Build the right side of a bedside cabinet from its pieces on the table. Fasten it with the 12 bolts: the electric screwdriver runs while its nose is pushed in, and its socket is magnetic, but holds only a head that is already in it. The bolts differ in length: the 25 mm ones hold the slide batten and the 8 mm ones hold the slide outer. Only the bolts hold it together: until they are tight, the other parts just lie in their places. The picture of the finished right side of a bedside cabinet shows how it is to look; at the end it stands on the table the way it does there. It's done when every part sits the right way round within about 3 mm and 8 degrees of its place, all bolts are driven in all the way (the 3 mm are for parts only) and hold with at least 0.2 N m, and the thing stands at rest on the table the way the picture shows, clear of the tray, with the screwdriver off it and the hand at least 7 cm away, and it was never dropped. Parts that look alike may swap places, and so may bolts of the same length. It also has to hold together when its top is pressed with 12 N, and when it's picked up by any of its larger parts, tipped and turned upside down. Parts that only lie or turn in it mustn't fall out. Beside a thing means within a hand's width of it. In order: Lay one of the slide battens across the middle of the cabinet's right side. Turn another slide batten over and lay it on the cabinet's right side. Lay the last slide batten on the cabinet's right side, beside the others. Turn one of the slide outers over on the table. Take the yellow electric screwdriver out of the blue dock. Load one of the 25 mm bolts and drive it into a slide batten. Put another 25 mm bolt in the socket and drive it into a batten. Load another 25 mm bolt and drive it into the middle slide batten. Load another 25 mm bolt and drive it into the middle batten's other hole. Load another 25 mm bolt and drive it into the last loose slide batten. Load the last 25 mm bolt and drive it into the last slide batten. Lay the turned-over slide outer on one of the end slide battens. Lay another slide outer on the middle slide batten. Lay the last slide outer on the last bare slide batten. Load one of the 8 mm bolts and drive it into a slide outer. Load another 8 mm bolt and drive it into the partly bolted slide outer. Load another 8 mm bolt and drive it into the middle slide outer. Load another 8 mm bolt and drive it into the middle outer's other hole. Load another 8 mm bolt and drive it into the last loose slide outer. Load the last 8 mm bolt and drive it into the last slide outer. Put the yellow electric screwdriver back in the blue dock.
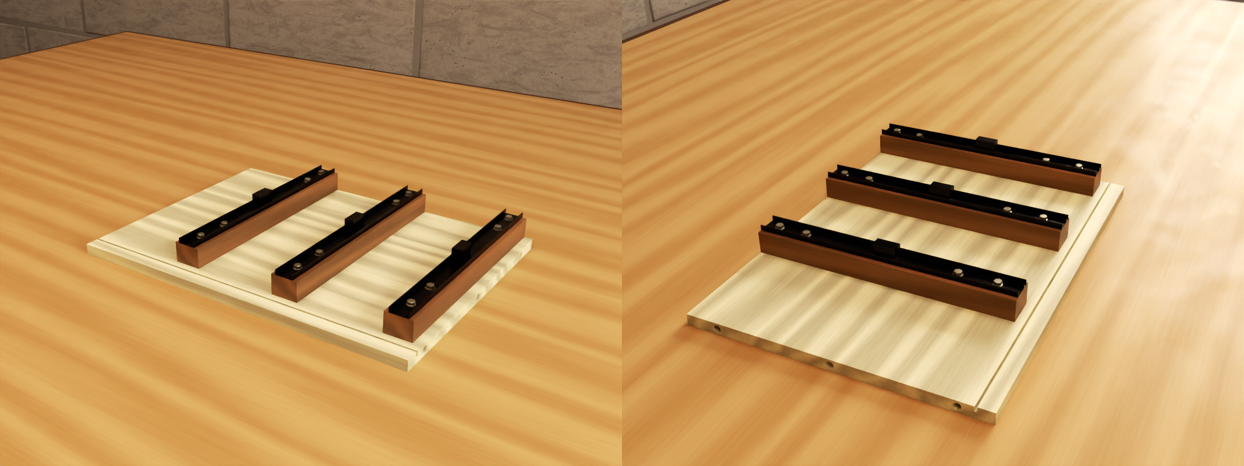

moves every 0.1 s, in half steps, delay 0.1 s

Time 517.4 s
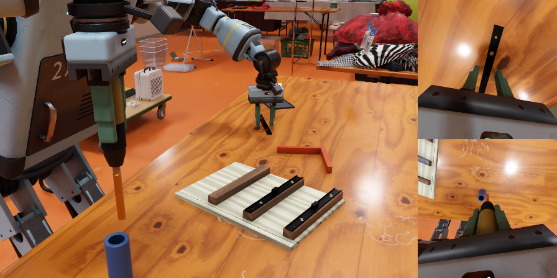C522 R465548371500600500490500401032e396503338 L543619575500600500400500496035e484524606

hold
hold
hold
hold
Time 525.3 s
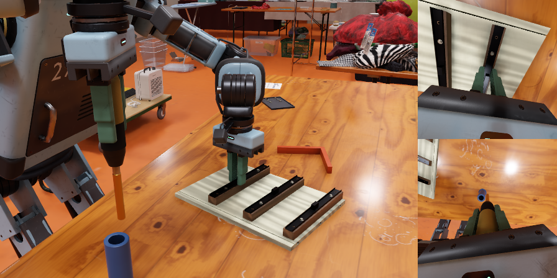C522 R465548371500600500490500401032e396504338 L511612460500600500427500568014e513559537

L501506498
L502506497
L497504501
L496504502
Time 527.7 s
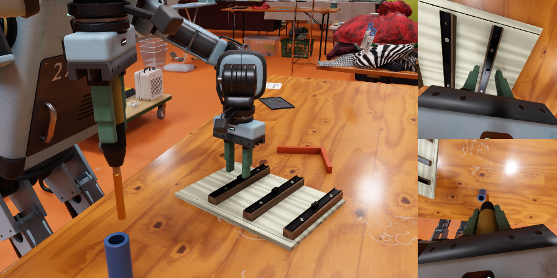C522 R465548371500600500490500401032e396504338 L511605460499600500427500568035e515557537

L498486499
hold
L500500500
hold
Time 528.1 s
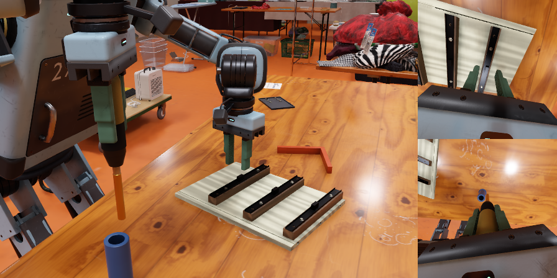C522 R465548371500600500490500401032e396504338 L511602460499600500427499568035e516555536

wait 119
L502502501500500500503
L506508509
L514518515500500500495
L520526521
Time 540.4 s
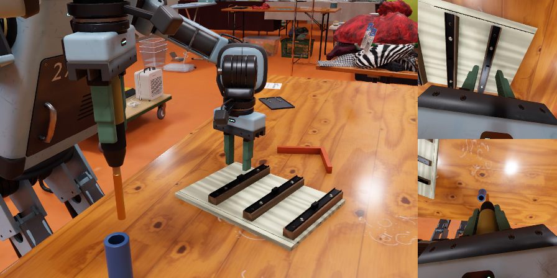C522 R465548371500600500490500401032e396504338 L512602461499600500427499568038e516555537

L519530523
L514528515
L509524508
L503520502501502498500
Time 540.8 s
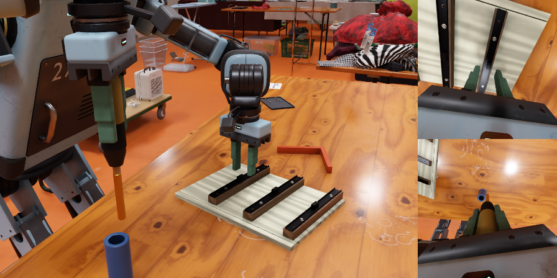C522 R465548371500600500490500401032e396504338 L516608465499600500427499568033e515556542

L500516500
hold
hold
L500500500500500500466
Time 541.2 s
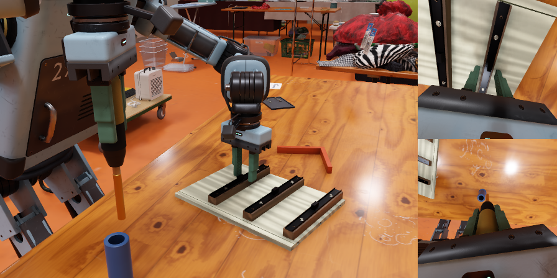C522 R465548371500600500490500401032e396504338 L516612465500600501427499569033e514558542

hold
hold
hold
hold
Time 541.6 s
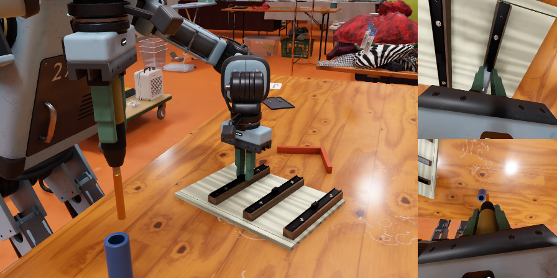C522 R465548371500600500490500401032e396504338 L516612465500600501427499569015e514558542

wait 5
L502500501
L503502499500498500500
L504504500
L501504503
L497504505
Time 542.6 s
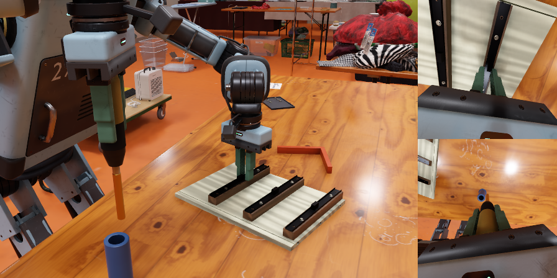C522 R465548371500600500490500401032e396504338 L516612465500600501427499568014e514558542

L499504502
L502504497
L500504500500500500500
L496504502
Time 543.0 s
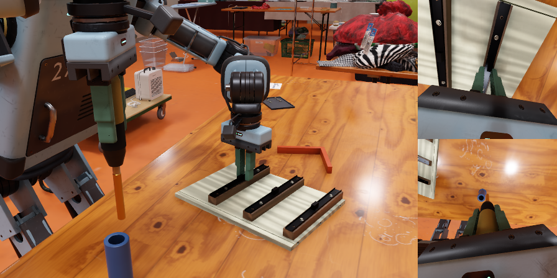C522 R465548371500600500490500401032e396504338 L516612465500600501426499568014e514558542

L498504499
L500504496
L498504499
L495504501
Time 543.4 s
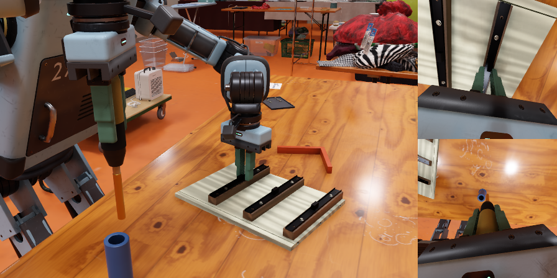C522 R465548371500600500490500401032e396504338 L516612465500600501426500568014e514558542

L497504501
L502504497
L504504498
hold
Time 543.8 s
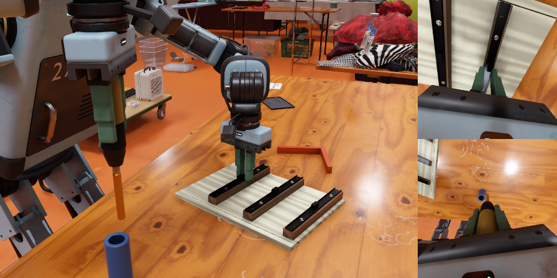C522 R465548371500600500490500401032e396504338 L516612465500600501426499568014e514558542

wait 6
L502504497498500499521
hold
hold
hold
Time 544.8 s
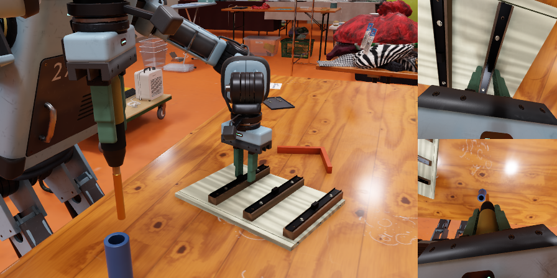C522 R465548371500600500489500401032e396504338 L516612465500600500426500568033e514558542

L499494502
L499484502
L501470503
L501458503
